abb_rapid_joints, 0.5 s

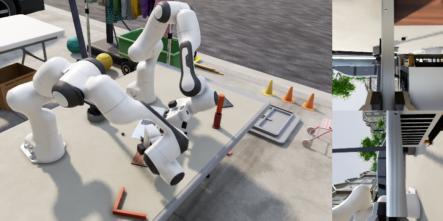R joints -6 48 19 95 32 117 -58, 466 -146 170, -92 38 1, -1 -1 -100, 1. L joints -1 24 21 125 29 81 26, 394 119 138, -79 -33 -51, 39 -92 0, 15. Camera 1164 -1007 1012, -48 70 -53, 80 59 6
T_ROB_R: MoveAbsJ [-5.9,48.0,18.8,95.5,32.5,117.0,-57.7], vmax, fine, tool0;
T_ROB_R: g_MoveTo 1.5;
T_ROB_L: MoveAbsJ [-0.7,24.1,20.8,125.4,29.4,81.1,26.2], vmax, fine, tool0;
T_ROB_L: g_MoveTo 15.2;

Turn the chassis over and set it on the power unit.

T_ROB_R: MoveAbsJ [-5.7,48.1,18.7,95.3,32.6,117.1,-56.9], vmax, fine, tool0;
T_ROB_R: g_MoveTo 0.0;
T_ROB_L: MoveAbsJ [-0.9,23.8,20.8,125.7,29.5,80.8,25.7], vmax, fine, tool0;
T_ROB_L: g_MoveTo 0.0;
